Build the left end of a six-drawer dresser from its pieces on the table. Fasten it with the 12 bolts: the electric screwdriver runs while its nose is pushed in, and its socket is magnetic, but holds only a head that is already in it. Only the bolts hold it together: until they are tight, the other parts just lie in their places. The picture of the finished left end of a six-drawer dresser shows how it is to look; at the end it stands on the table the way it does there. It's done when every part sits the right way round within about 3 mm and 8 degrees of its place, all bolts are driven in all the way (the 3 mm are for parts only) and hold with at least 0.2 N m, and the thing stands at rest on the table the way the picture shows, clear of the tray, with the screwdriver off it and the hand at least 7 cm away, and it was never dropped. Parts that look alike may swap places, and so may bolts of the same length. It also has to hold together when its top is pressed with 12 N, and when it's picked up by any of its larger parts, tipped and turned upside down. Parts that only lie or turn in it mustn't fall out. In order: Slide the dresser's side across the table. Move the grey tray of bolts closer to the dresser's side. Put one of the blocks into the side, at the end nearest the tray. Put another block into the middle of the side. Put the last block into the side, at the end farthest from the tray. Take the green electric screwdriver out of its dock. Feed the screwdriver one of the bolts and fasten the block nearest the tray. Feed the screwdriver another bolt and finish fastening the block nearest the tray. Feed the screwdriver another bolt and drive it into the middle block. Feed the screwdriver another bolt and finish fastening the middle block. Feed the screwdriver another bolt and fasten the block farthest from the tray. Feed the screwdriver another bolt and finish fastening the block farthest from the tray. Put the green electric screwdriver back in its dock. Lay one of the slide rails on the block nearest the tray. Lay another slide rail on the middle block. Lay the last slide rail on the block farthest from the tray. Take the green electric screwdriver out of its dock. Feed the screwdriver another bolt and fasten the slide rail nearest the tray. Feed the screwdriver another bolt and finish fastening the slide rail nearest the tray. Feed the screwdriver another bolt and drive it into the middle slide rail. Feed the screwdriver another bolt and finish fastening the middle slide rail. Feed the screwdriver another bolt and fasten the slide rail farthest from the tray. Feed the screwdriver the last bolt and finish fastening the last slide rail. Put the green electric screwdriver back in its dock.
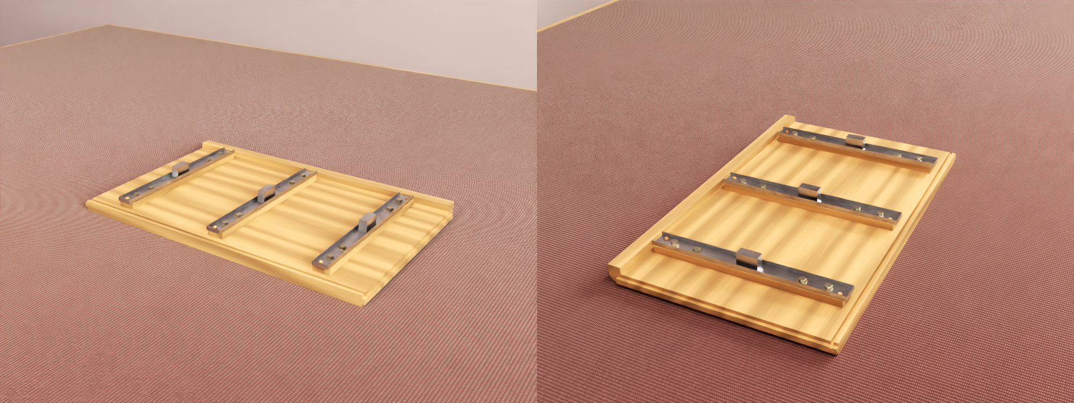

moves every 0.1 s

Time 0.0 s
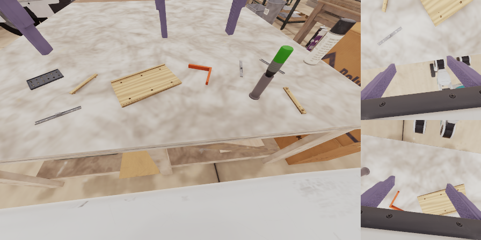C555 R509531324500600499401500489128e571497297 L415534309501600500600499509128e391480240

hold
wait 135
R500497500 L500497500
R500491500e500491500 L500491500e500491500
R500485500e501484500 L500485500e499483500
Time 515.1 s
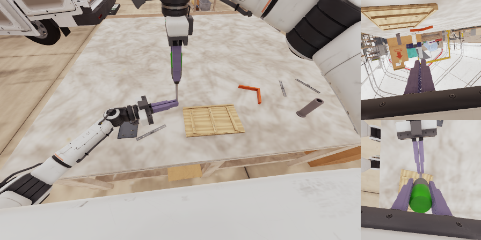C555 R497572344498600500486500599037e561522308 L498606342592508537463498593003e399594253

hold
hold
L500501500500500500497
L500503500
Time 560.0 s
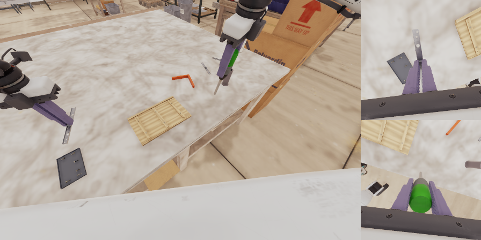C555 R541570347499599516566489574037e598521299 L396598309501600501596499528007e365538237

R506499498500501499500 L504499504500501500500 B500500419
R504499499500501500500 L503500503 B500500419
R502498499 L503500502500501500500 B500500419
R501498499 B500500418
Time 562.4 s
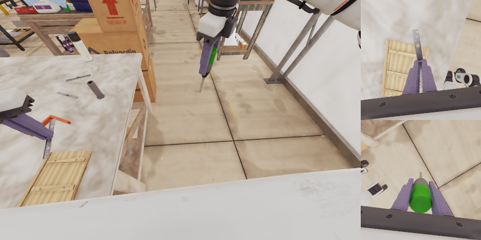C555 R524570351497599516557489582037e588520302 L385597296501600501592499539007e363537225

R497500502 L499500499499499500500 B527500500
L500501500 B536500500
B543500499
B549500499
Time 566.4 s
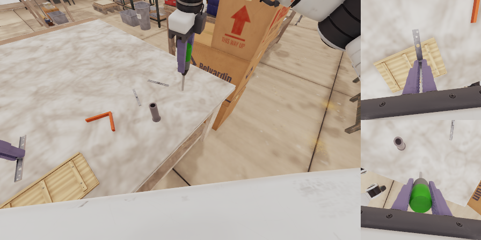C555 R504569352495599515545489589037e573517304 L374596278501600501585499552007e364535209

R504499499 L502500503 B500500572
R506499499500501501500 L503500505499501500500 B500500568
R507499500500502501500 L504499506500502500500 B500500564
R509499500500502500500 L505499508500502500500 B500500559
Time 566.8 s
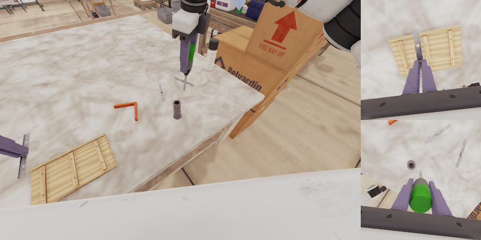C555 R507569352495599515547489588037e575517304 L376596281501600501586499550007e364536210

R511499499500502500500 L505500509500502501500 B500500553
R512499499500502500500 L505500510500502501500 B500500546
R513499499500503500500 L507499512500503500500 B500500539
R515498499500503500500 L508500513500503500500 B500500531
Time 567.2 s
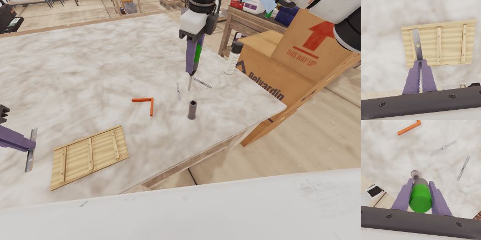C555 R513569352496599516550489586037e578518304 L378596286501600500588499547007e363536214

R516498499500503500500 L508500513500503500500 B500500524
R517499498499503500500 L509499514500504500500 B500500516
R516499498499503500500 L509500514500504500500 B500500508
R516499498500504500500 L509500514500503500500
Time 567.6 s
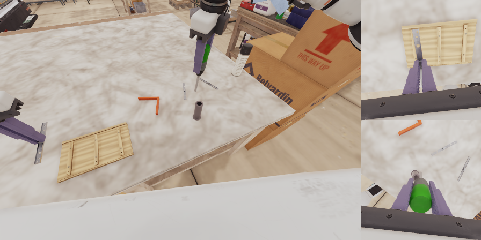C555 R520569351496599515554489583037e583518304 L382596292501600500591499542007e363537220

R514499498500503500500 L508500512500502500500
R509499498500502500500 L506500507501502500500e500497508
R504499499 L503500503
R501499499 L501500501
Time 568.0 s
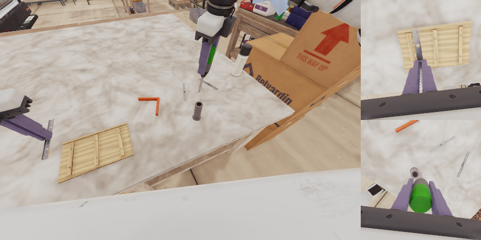C555 R523570351497599515557489582037e587519303 L384597295501600501592499540007e363537224

hold
hold
hold
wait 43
L501503500
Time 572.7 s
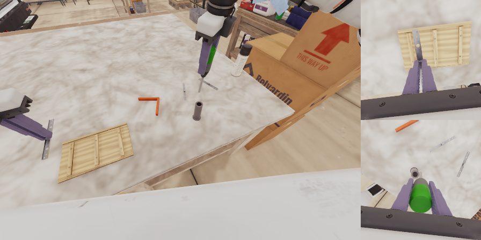C555 R523570351497599515556489582037e587519302 L384597295501600501592499540007e363537224

L502507499
L503514499
L504521499500501500500
L506528498
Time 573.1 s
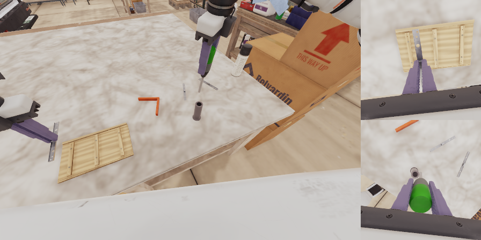C555 R523570351497599515556489582037e587519302 L386603295501600501592499539007e363538224

L507535496
L506534496500501500500
L506529497
L505522498
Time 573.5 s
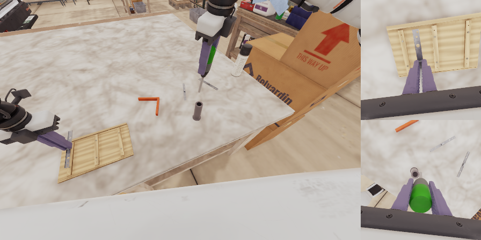C555 R523570351497599515556489582037e587519302 L389618293501600500592499538007e363540225

L503514499
L501507500
hold
hold
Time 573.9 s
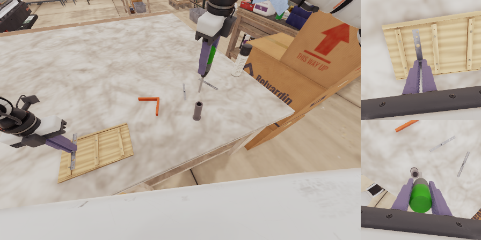C555 R523570351497599515556489582037e587519302 L389622293501600500592499538007e363541225

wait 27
L500501500
L496503499
L490506497
L483511495
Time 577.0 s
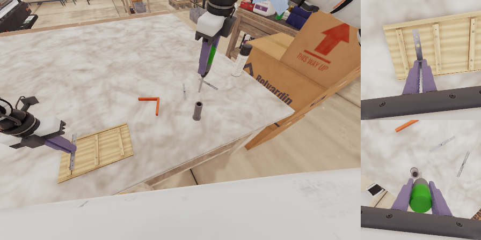C555 R523570351497599515556489582037e587519302 L387624293501600500592499538007e363541224

L477516495500501500500
L475518495
L477517495
L485516496
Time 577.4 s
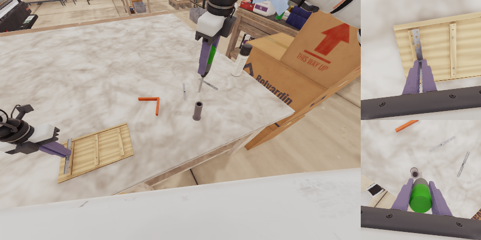C555 R523570351497599515556489582037e587519302 L377631290501600500593499537007e363541221

L492514498
L497510499
L499505500
hold
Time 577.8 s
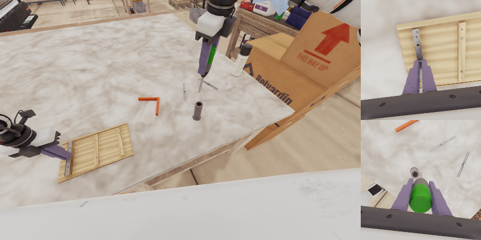C555 R523570351497599515556489582037e587519302 L375636290501600500593499537007e363541222

L500500500
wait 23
L500501500
L500502500500500501500
L500502500
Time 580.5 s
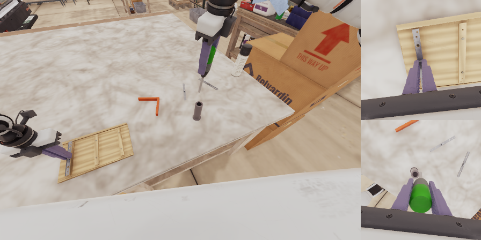C555 R523570351497599515556489582037e587519302 L375637290500600500593500537007e363542222

L500502500
L500502500
L500502499
L500502499
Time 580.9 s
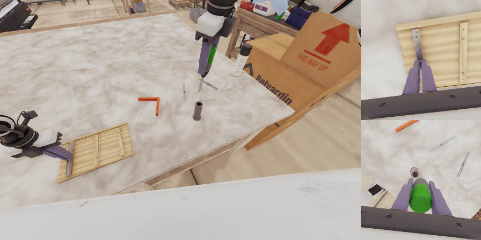C555 R523570351497599515556489582037e587519302 L375637290500600500593500537007e363542222

L500502500
hold
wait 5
L500500500
L499501502
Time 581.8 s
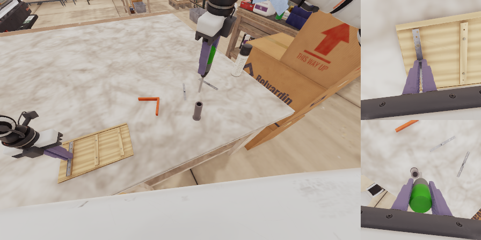C555 R523570351497599515556489582037e587519302 L375638290500600500593500537007e363542222

L498502503
L498501503
L499501501
L500501497
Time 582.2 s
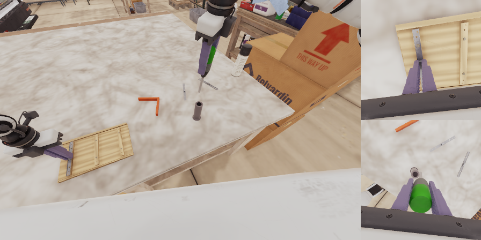C555 R523570351497599515556489582037e587519302 L375638290500600500593500537007e363542223

L500501494501499500500
hold
L501502498
L502502503
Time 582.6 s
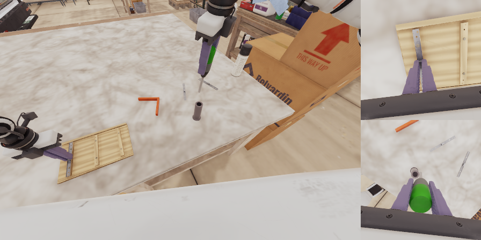C555 R523570351497599515556489582037e587519302 L375638290500600501592500538007e363542222

L503502505500501500500
L503502505
L501502503
L498502501
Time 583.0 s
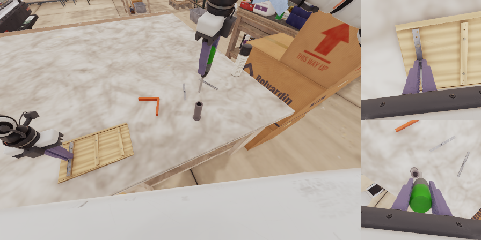C555 R523570351497599515556489582037e587519303 L375638290500600500593500537007e363542223

L496501498
L496501498500501500500
L498501499
L502502500500500501500
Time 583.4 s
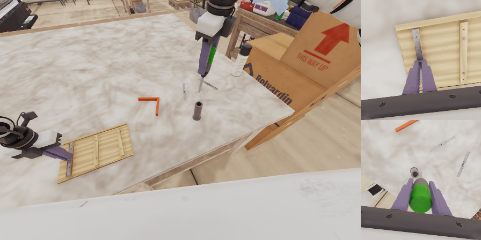C555 R523570351497599515556489582037e587519302 L375638290501600500593499537007e363542222

L505502500
hold
L502502501
L499502502500500499500
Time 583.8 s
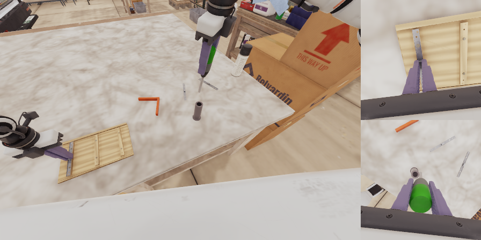C555 R523570351497599515556489582037e587519303 L375638290500600501593500537007e363542222

L496502503
hold
L498502501
L502502497
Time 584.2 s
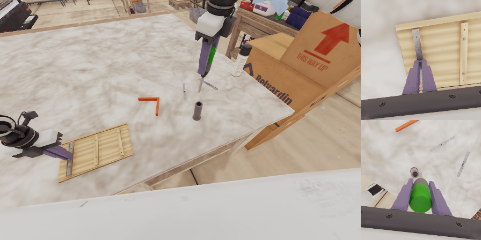C555 R523570351497599515556489582037e587519302 L374638290501600500593499537007e363542223

L503502495
hold
L502502498
L501502503499501500500
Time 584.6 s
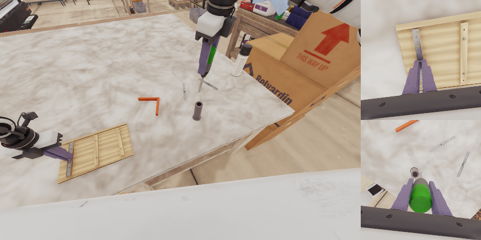C555 R523570351497599515556489582037e587519303 L375638290500600501593500538007e363542222

L501502505
hold
hold
L500501501
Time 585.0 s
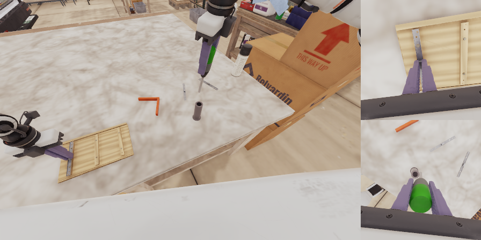C555 R523570351497599515556489582037e587519303 L375638290500600499593500537007e363542223

L500501499
hold
L500501499501500500500
hold
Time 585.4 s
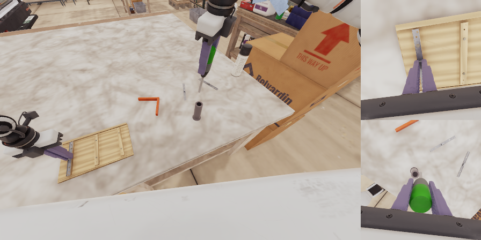C555 R523570351497599515556489582037e587519302 L375638290500600500593499537007e363542223

hold
Le501510495
L500501499500500500515
hold
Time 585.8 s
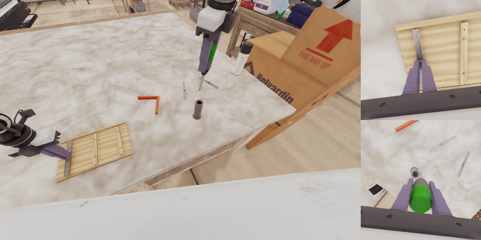C555 R523568351497599515556489582037e586518302 L375635290501600500593499537007e363542221

hold
hold
hold
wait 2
L500497501
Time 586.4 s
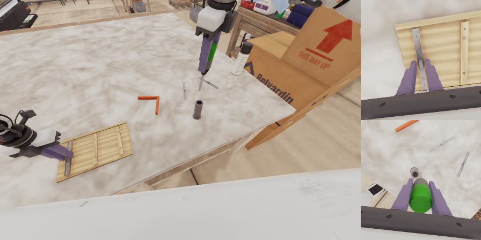C555 R523568351497599515556489582037e586518302 L375636290501600500593499537022e363542221

L500492501500500500540
L500484500500500500540
L500477500500500500540
L500471500500500500540
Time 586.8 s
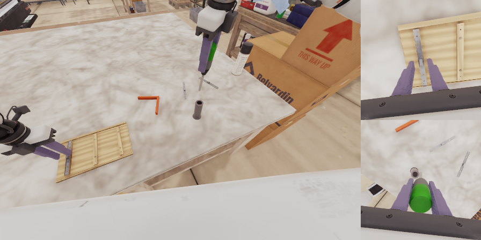C555 R523568351497599515556489582037e586518302 L375629290500600500593500537043e363541220

L500467501500500500540
L499474500500500500528
L500484500
L500492500
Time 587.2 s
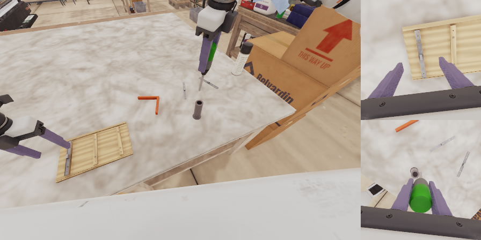C555 R523568351497599515556489582037e586518302 L375618290500600501593499537090e363538218

hold
hold
hold
hold
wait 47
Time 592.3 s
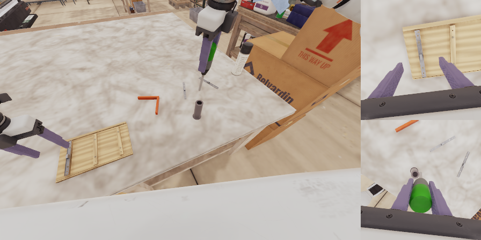C555 R523568351497599515556489582037e586518302 L375617290500600500593499537090e363538218

R501503499498500500500
R501508498496500500500
R501515497494500499500
R502522496492500499500
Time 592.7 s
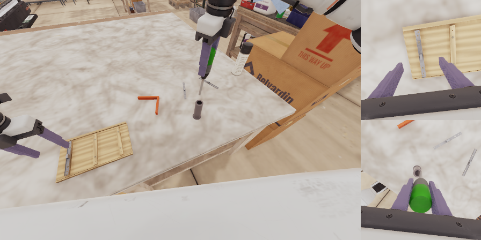C555 R524573350498600508556495582037e585520303 L375617290500600501593499537090e363538218

R501525496493500499500
R501524498496500499500
R501524499498499500500
R501526499
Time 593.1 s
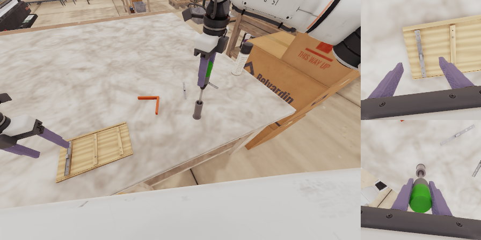C555 R524585349498600502556500583037e584525305 L375617290500600500593499537090e363538218

R501530500500500500500
R501534501
R500534500
R499532500
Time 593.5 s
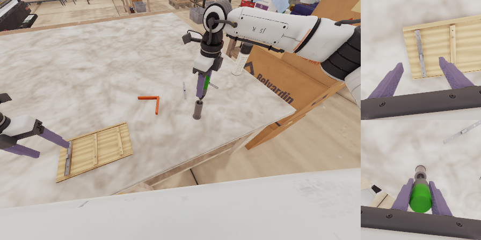C555 R524600349498600502556500583037e586532305 L375617290500600500593499537090e363538218

R499525500
R500516500
R500510500
R500507499
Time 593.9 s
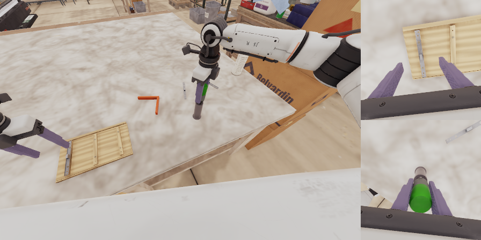C555 R524608349498600502556500583037e586537305 L375617290500600500593499537090e363538218

R499504499
R500503499
hold
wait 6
R501502498499500500532
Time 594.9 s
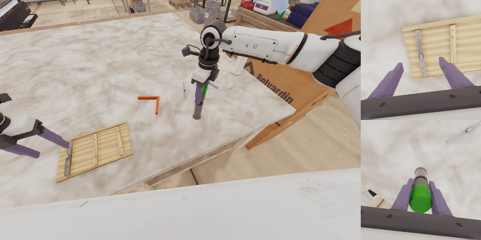C555 R524609349498600502556499583037e586537305 L375617290500600500593499537090e363538218

hold
hold
hold
hold
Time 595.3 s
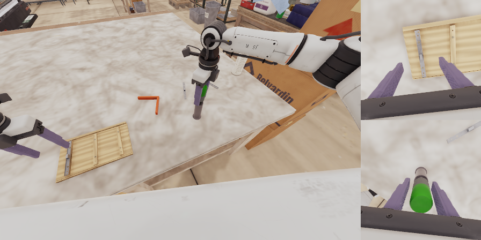C555 R524609349498600502556500583065e586538305 L375617290500600501593499537090e363538218

hold
R500498501
R500495501
R499489500
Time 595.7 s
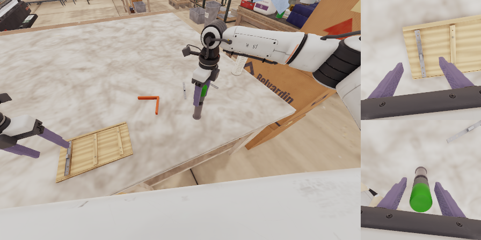C555 R524608349498600501556500583069e586537305 L375617290500600500593499537090e363538218

R499482500
R499475500
R499469500
R499465499
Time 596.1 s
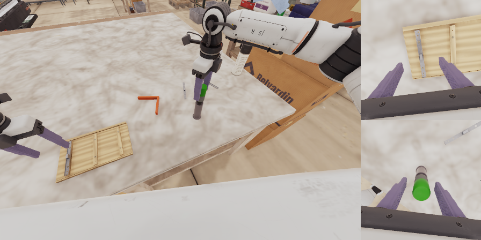C555 R524598349498600502556500583069e585532305 L375617290500600500593499537090e363538218

R500463499
R500465499
R500470500
R500477501
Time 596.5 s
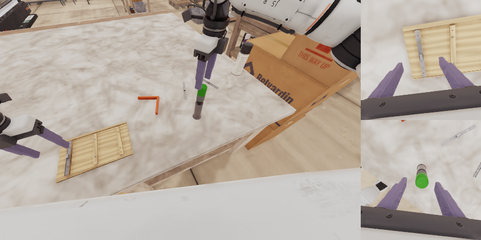C555 R524582348498600502556500583069e584526305 L375617290500600501593499537090e363538218

R501485501
R501492500
hold
hold
